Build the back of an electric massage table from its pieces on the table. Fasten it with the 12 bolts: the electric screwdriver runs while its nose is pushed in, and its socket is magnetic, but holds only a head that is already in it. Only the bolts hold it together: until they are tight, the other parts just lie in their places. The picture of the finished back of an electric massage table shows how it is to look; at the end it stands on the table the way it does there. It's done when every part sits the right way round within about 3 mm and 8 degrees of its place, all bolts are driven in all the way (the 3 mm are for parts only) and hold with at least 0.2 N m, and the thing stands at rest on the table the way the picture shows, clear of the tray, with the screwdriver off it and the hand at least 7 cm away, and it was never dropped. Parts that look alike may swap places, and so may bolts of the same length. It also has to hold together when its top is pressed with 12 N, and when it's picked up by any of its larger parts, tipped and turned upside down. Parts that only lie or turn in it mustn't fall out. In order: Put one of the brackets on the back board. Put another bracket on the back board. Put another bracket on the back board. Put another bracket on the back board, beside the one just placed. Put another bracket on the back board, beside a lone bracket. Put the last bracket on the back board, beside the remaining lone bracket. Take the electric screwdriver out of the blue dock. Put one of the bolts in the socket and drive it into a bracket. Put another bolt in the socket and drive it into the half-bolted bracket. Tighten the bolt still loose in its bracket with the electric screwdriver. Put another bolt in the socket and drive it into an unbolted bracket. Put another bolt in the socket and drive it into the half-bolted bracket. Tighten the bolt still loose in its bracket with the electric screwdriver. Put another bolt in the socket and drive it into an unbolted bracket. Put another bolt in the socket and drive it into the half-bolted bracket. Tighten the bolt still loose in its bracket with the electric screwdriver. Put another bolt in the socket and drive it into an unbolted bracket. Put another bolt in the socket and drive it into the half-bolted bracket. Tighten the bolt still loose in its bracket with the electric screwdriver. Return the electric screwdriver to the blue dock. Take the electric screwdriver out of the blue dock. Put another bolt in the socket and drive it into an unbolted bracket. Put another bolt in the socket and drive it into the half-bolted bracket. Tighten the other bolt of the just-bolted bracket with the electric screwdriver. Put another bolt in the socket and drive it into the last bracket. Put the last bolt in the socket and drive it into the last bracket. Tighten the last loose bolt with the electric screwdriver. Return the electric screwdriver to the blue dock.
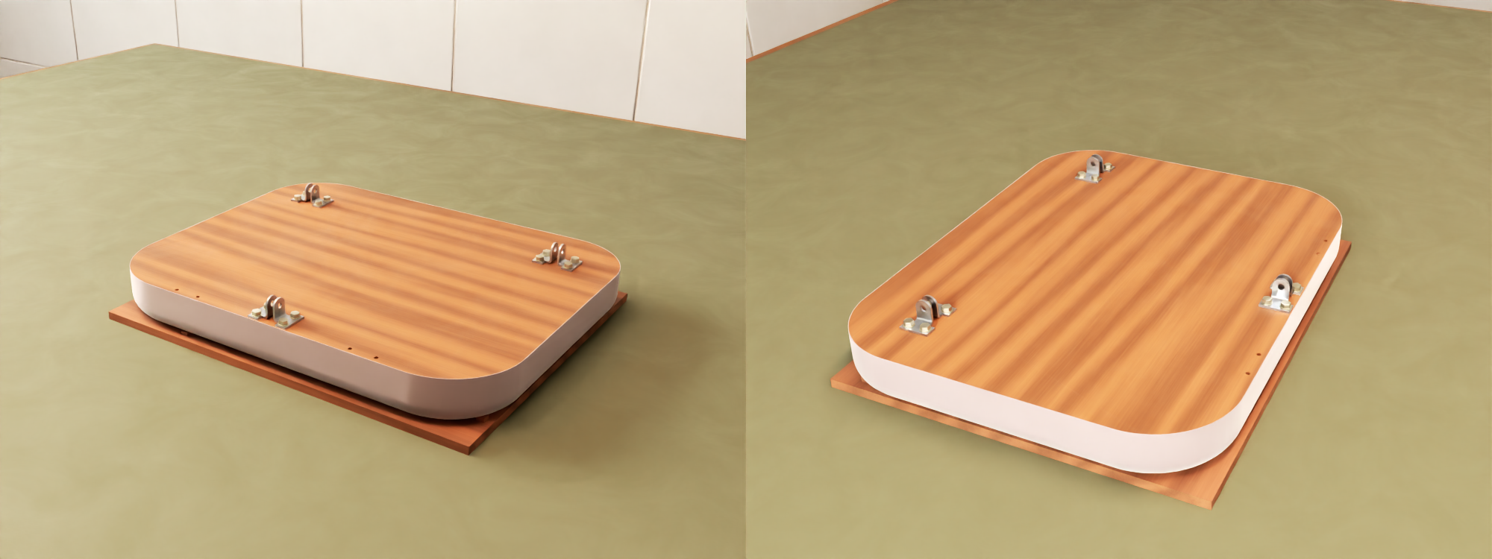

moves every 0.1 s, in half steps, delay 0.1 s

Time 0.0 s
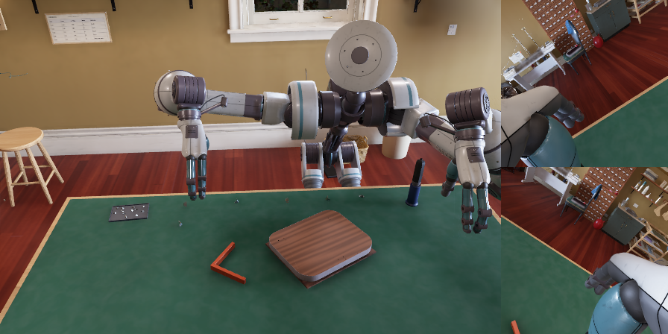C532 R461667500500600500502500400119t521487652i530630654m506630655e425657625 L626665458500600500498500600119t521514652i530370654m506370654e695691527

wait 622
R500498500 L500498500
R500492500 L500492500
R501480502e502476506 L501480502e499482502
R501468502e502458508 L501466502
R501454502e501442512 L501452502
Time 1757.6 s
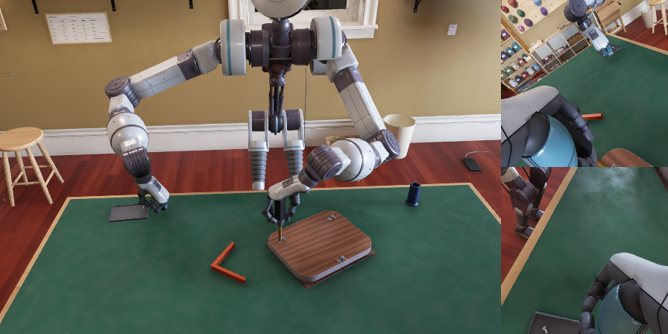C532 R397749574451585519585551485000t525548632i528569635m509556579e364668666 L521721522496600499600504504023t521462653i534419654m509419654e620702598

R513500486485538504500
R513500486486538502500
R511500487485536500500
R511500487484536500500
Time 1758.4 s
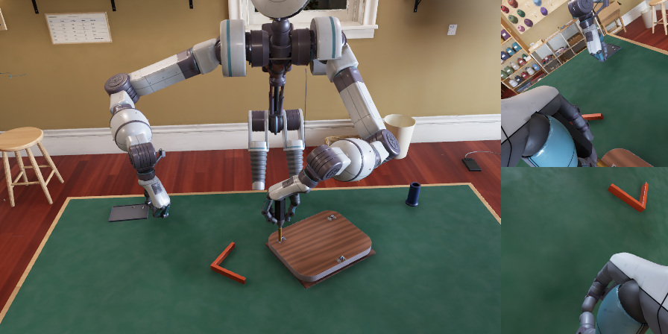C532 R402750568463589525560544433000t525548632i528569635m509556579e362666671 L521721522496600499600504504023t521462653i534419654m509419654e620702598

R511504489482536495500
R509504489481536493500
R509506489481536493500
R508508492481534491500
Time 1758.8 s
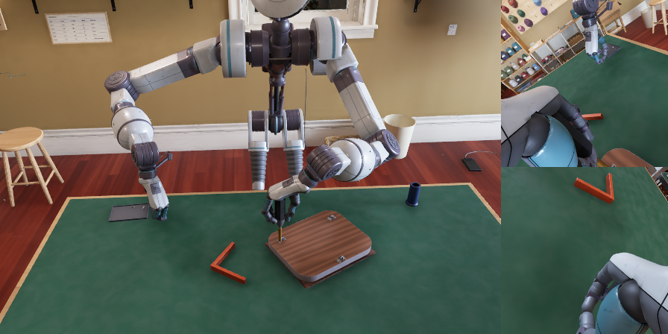C532 R405751565473594522541532415000t525548632i528569635m509556579e361665675 L521721522496600499600504504023t521462653i534419654m509419654e620702598

R508510492480534489500
R506510492480534489500
R507512494480534489500
R505514496480532487500
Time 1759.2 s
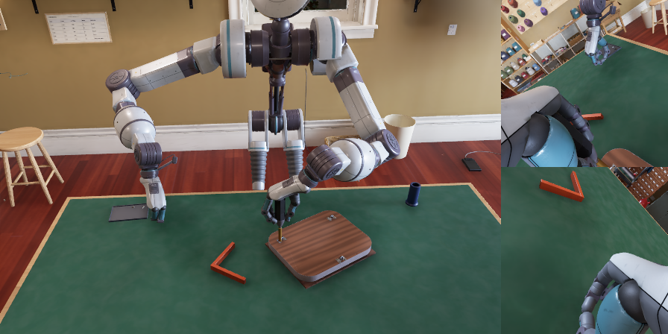C532 R406752563484597516523519405000t525548632i528569635m509556579e361665679 L521721522496600499600504504023t521462653i534419654m509419654e620702598

R503516497481530484500
R501518498481530484500
R500520500480528487500
R501520502483524490500
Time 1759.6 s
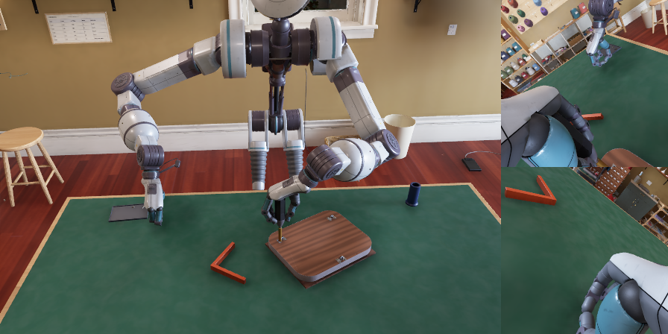C532 R408756562497600505503505400000t525548632i528569635m509556579e363672687 L521721522496600499600504504023t521462653i534419654m509419654e620702598

R501518502487518491500i500497499
R500514500493510496500t500501500i500499500
R500510500t500499500i500501500
R500502500498500501500
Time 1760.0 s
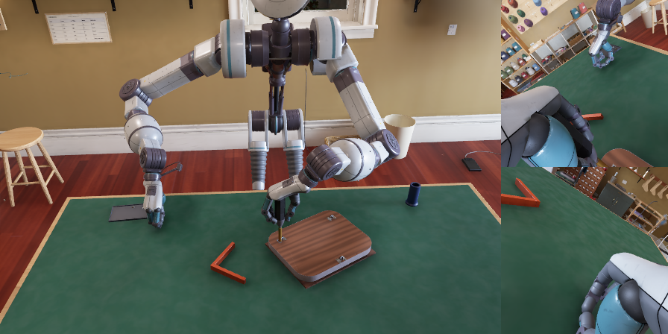C532 R408759562502600497492497400000t525548633i527569635m509556579e369682695 L521721522496600499600504504023t521462653i534419654m509419654e620702598

R500498500t500498500i500501500
R500494500499498498500t500497500i500503500m500499503
R498492501501496498500t499495500i499505500m500499507
R496488501502490493500m500500507
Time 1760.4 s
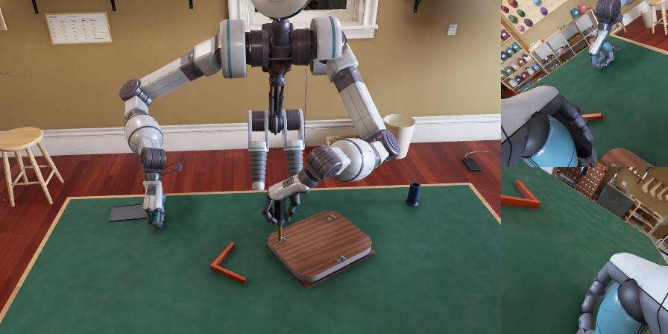C532 R408758562503600497493497400000t524545633i527572635m509555582e368681696 L521721522496600499600504504023t521462653i534419654m509419654e620702598

R494486502504486491500m500500508
R490484503503482487500m499500507
R488486501504480484500t500499501
R486488502506478484500
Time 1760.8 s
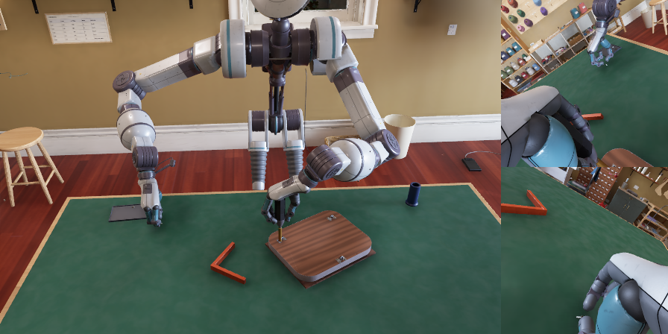C532 R407756563510600499503499400002t524542633i527575635m508555591e364672693 L521721522496600499600504504023t521462653i534419654m509419654e620702598

R484488502506478484500m500500502
R486490502506480486500
R488492501505484488500
R492496500504490493500
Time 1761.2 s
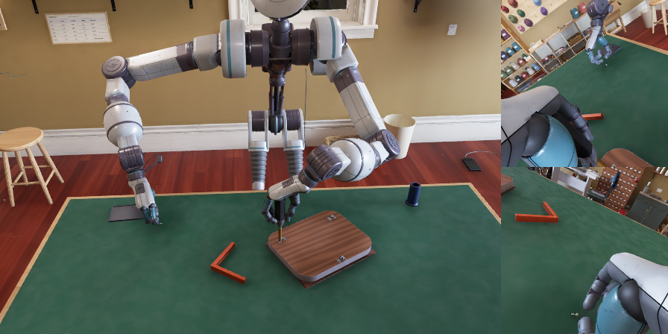C532 R404754563519598505518502402003t524541634i527575635m508555593e358653685 L521721522496600499600504504023t521462653i534419654m509419654e620702598

R495500504503494495500
hold
hold
hold
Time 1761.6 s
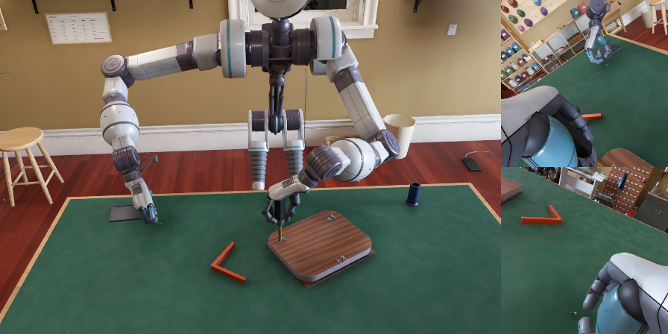C532 R404753563522597507521503402003t524541634i527575635m508555593e358651683 L521721522496600499600504504023t521462653i534419654m509419654e620702598

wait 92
R502500499
R504500499
R508504498 L500500500
R514508498 L500502500
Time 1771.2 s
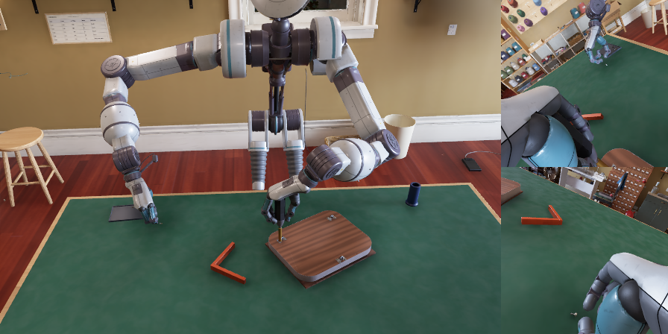C532 R404753563521597507521503402003t524541634i527575635m508555593e358651683 L521721522496600499600504504023t521462653i534419654m509419654e620702598

R518514497 L500506500
R517518495 L501508502
R517522495 L501510502
R513520494 L500510500
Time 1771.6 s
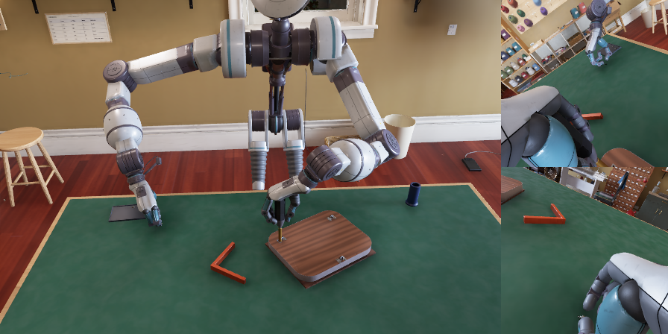C532 R407757563522597508521503402003t524541634i527575635m508555593e359657683 L521722522496600499600504504023t521462653i534419654m509419654e620703598

R508518498500498500500 L500510500
R501512498
R500508500t500503500i500498500 L500508500
Rt500506500i500495500
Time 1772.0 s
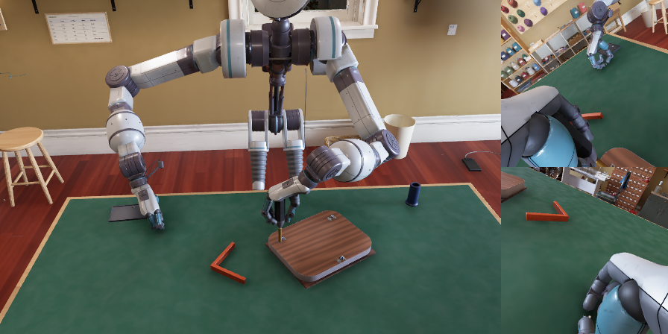C532 R409760562522597508522503403003t524541633i527575635m508555593e360662683 L521722522496600499600504503023t521462653i534420654m509419654e620703599

Rt500505500 L502508501
Rt500504500i500495500 L501508502
Rt500503500i501495500
Rt500503500i501495500 L498508501
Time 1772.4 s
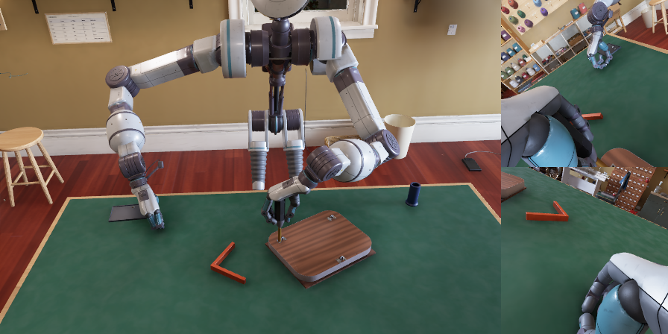C532 R409760562521597508522503403000t524548633i527568636m508555593e360663683 L520722522495600499600505503023t521462653i534419654m509419654e620703599

Rt500503500 L499508498
Rt500500499i500499499
Rt500501498i500498498m500500498 L501508498
Rt500501498m500499496 L503508497
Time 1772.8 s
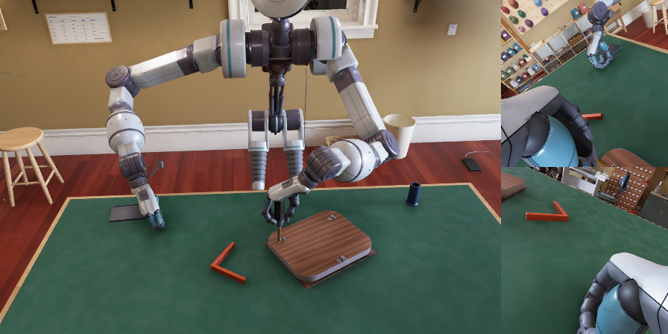C532 R409760562521597508522503403000t524549633i528566635m508555593e360663683 L520722522495600499600505504023t524462653i534419654m509419654e620703599

Rt500503499i500497499
R500496500t501503499m500500496 L504508501
R500492500m500500496
R499488498m500500496 L501508502
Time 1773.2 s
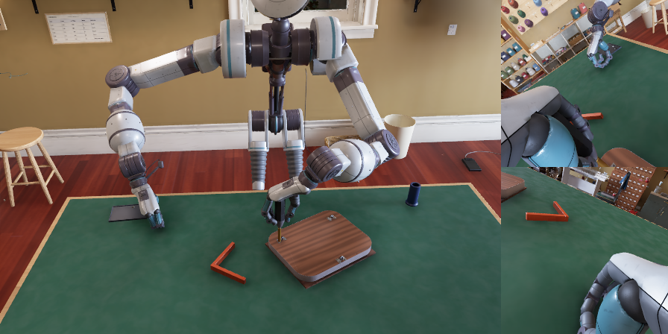C532 R409759562521597507522503403000t524549633i528565635m508554587e360662683 L521722522495600499600505503023t523462653i534419654m509419654e620703599

R502488499m500500496
R502488499
R500492500m500501498 L500506500
R499494498 L500504500
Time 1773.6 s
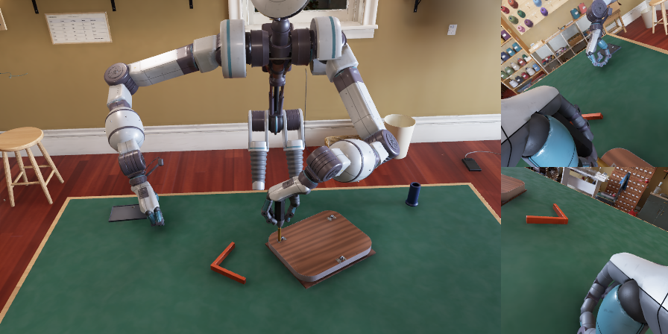C532 R409757562521597508522503403000t524549633i528565635m509555583e359659683 L521722522495600499600505503023t523462653i534419654m509419654e620703599

L500502500
L499496498
L502490499
L502482499
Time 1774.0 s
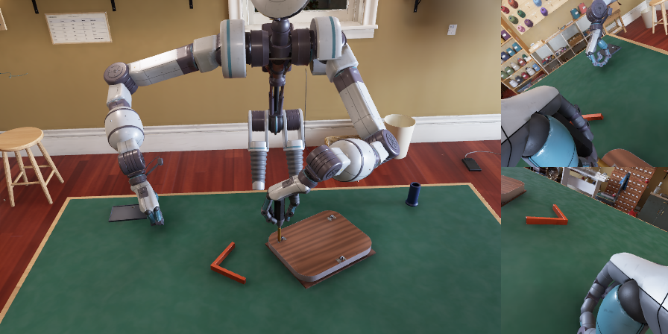C532 R409756562521597508522503403000t524549633i528565635m509555583e359659683 L520721522496600499600504504023t523462653i534419654m509419654e620703598

L500472500
L498470501
L498476501
L500482500
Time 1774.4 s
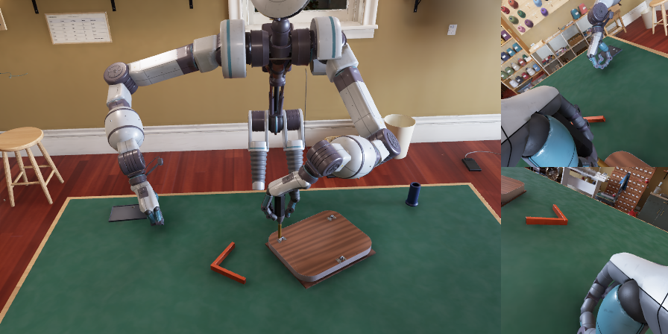C532 R409756562521597508522503403000t524549633i528565635m509555583e359659683 L521717522496600499600504503023t523462653i534419654m509419654e620701597

L500488500
hold
hold
hold
hold
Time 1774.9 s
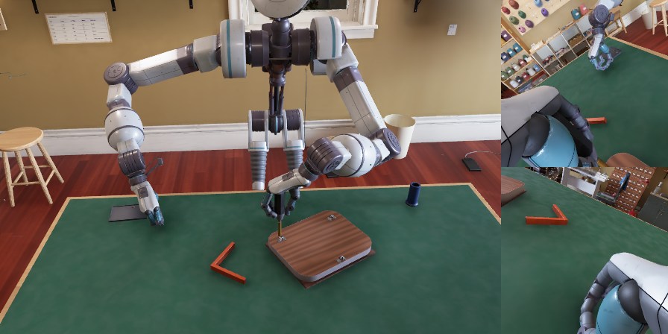C532 R409756562521597508522503403000t524549633i528565635m509555583e359659683 L521715522496600499600504504023t523462653i534419654m509419654e620700596

Re512542522 Le481518505
hold
L499498502
hold
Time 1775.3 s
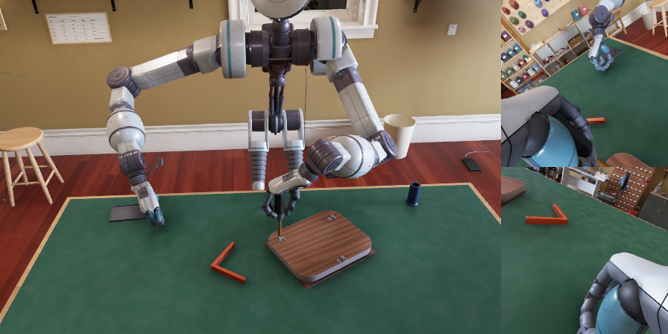C532 R409756562522597508522503403000t524549633i528565635m509555583e361664686 L521715522496600499600504503023t523462653i534419654m509419654e617703597

hold
hold
hold
hold
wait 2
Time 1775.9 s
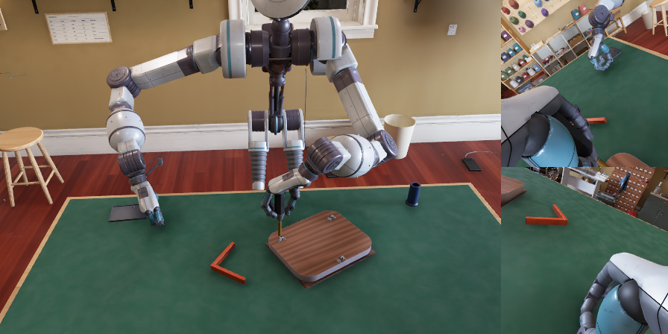C532 R409756562522597508522503403000t524549633i528565635m509555583e361664685 L521715522496600499600504504023t523462653i534419654m509419654e617703597

hold
hold
hold
hold
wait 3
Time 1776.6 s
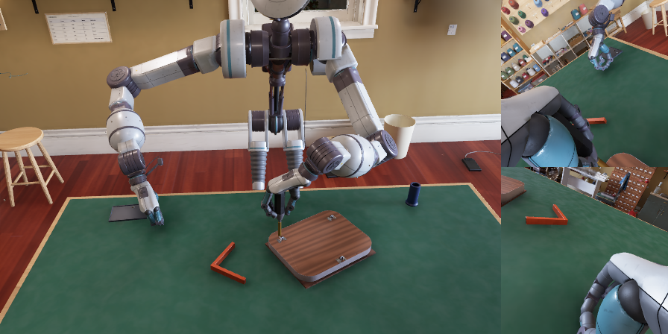C532 R409756562521597508522503403000t524549633i528565635m509555583e361664685 L521715522496600499600504504023t523462653i534419654m509419654e617703597

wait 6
L500492500
L500486500500498500500
L496482501500494500500
L494484500500492500500
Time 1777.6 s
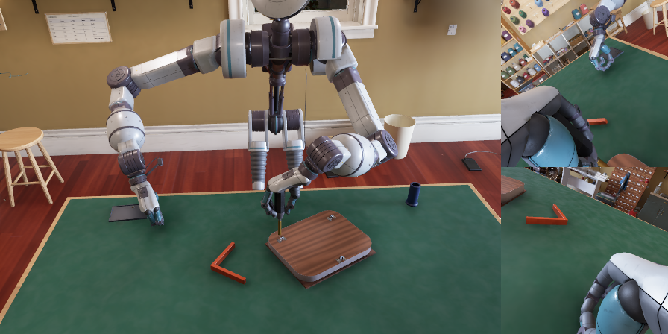C532 R409756562522597508522503403000t524549633i528565635m509555583e361664685 L520713522496600499600504505023t523462653i534419654m509419654e618702597

L492492500500492500500
L492502500500492500500
L494512500502492499500
L496514501501494502500
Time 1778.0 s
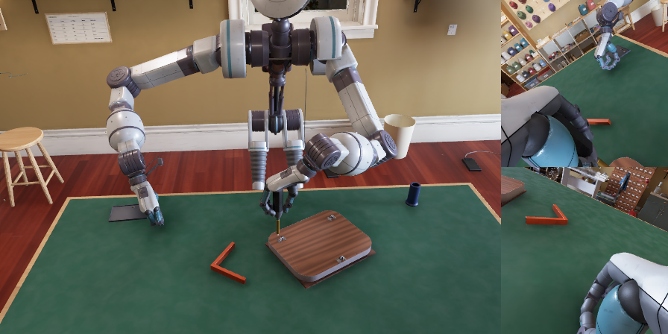C532 R409756562522597508522503403000t524549633i528565635m509555583e361664685 L519713522496600499599504510023t523462653i534419654m509419654e617702597

L498510501
hold
hold
hold
hold
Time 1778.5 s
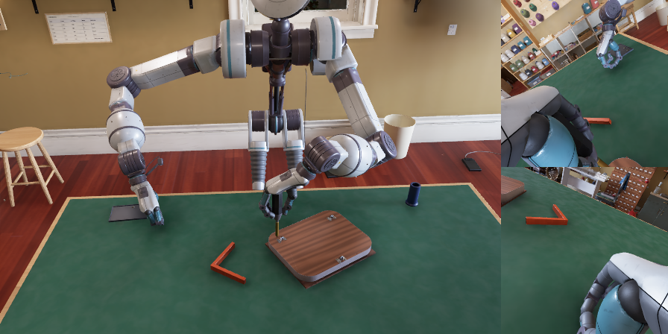C532 R409756562521597508522503403000t524549633i528565635m509555583e361664685 L518715522495600500599505512023t523462653i534419654m509419654e617704598

hold
hold
hold
hold
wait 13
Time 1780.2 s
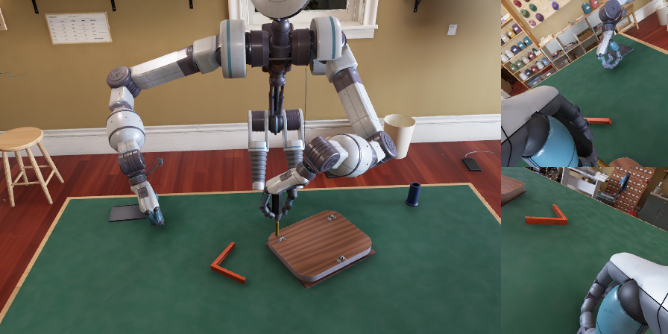C532 R409756562522597508522503403000t524549633i528565635m509555583e361664685 L518715522495600499599505512023t523462653i534419654m509419654e617704598

hold
hold
hold
hold
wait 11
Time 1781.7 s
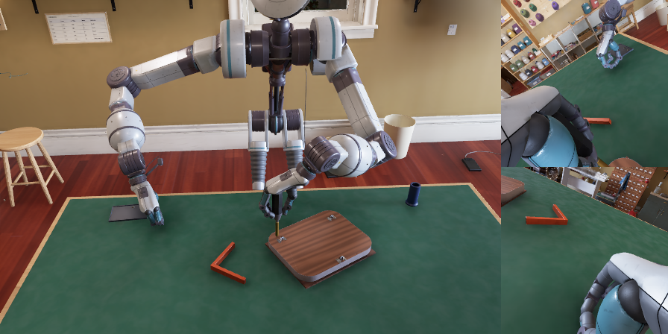C532 R409756562522597508522503403000t524549633i528565635m509555583e361664685 L518715522495600499599505512023t523462653i534419654m509419654e617704598

hold
hold
hold
hold
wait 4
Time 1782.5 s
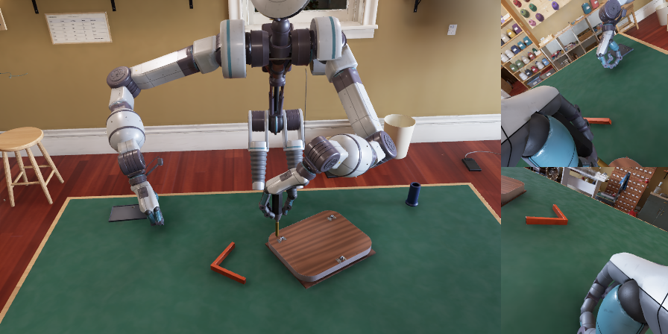C532 R409756562522597508522503403000t524549633i528565635m509555583e361664685 L518715522495600499599505512023t523462653i534419654m509419654e617704598

hold
hold
hold
hold
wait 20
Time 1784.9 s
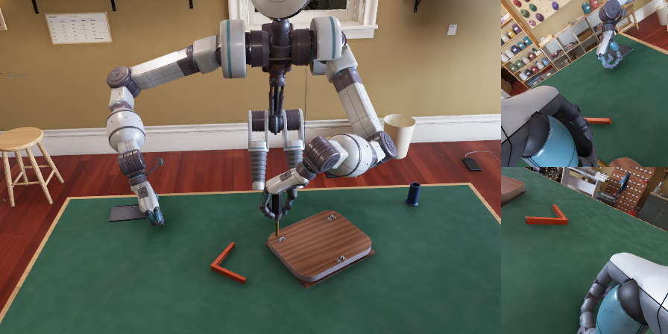C532 R409756562522597508522503403000t524549633i528565635m509555583e361664685 L518715522495600499599505512023t523462653i534419654m509419654e617704598

hold
hold
hold
hold
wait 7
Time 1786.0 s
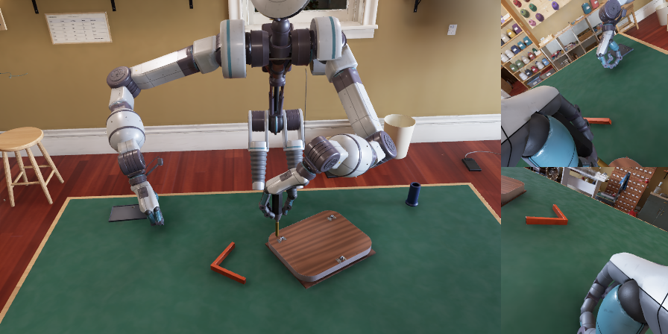C532 R409756562522597508522503403000t524549633i528565635m509555583e361664685 L518715522495600499599505512023t523462653i534419654m509419654e617704598

hold
hold
hold
hold
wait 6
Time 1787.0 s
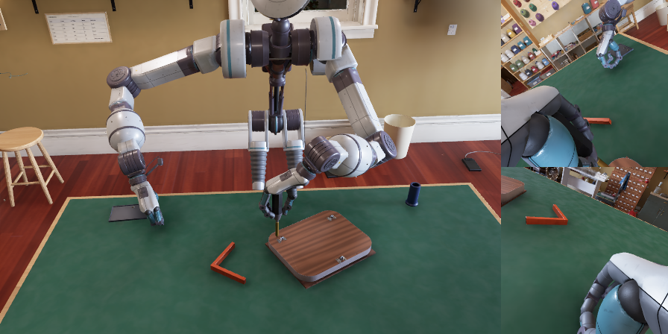C532 R409756562522597508522503403000t524549633i528565635m509555583e361664685 L518715522495600499599505512023t523462653i534419654m509419654e617704598

hold
hold
hold
hold
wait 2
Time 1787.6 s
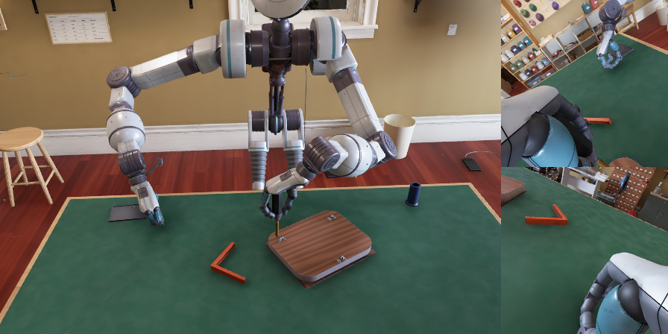C532 R409756562522597508522503403000t524549633i528565635m509555583e361664685 L518715522495600499599505512023t523462653i534419654m509419654e617704598

hold
hold
hold
hold
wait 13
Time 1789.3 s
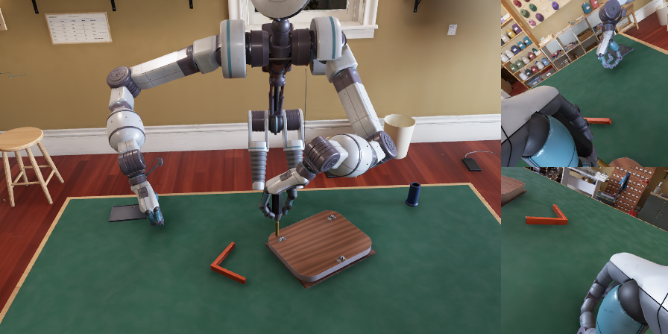C532 R409756562522597508522503403000t524549633i528565635m509555583e361664685 L518715522495600499599505512023t523462653i534419654m509419654e617704598

hold
hold
hold
hold
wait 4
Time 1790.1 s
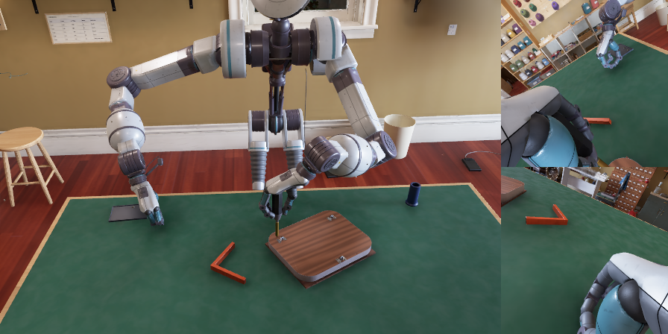C532 R409756562522597508522503403000t524549633i528565635m509555583e361664685 L518715522495600499599505512023t523462653i534419654m509419654e617704598

hold
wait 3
L502498501
L504502501499500498500
L506506500
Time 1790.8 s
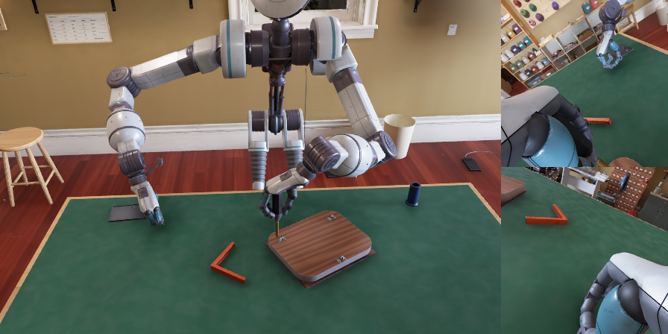C532 R409756562522597508522503403000t524549633i528565635m509555583e361664685 L519715522495600499599505512023t523462653i534419654m509419654e617704598

L506510500
L506512500502500499500
L506514500
L504512499
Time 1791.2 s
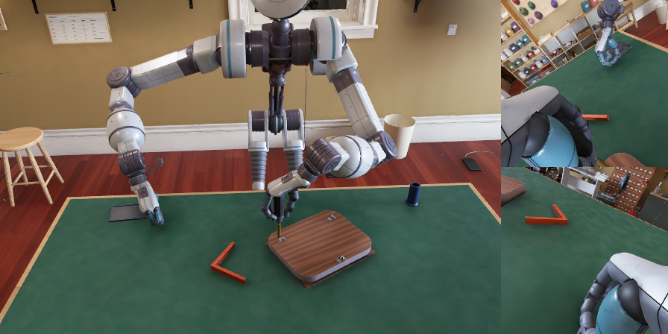C532 R409756562522597508522503403000t524549633i528565635m509555583e361664685 L520718522496600500599504512023t523462653i534419654m509419654e618705599

L502510499
L500504500
L501502502
hold
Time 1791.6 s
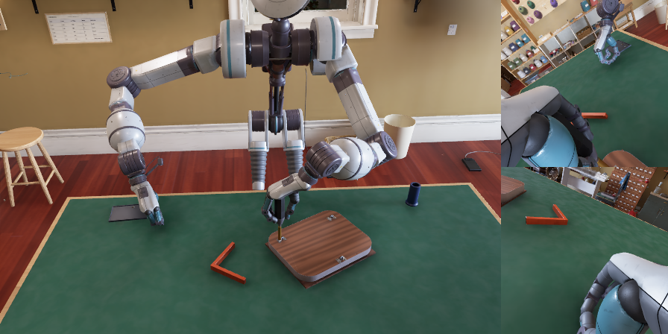C532 R409756562522597508522503403000t524549633i528565635m509555583e361664685 L521720522496600500599504512023t523462653i534419654m509419654e618705600

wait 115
Rt500503499
L500498500
hold
L500500500
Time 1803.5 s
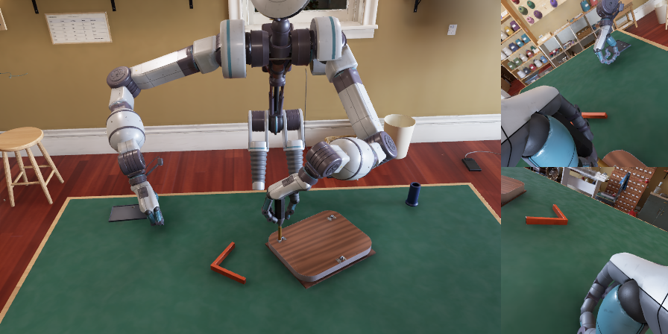C532 R409756562522597508522503403000t524549633i528565635m509555583e361664685 L521720522496600500599504512023t523462653i534419654m509419654e618705600

hold
L500500500
L500500500
hold
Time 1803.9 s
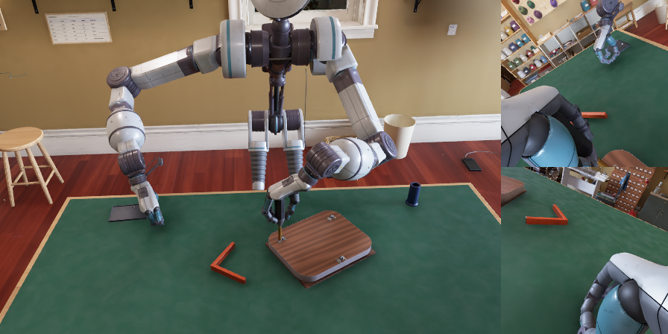C532 R409756562522597508522503403000t524549633i528565635m509555583e361664685 L521720522496600500599504512023t523462653i534419654m509419654e618705600

L500500500
hold
L500500500
L500500500
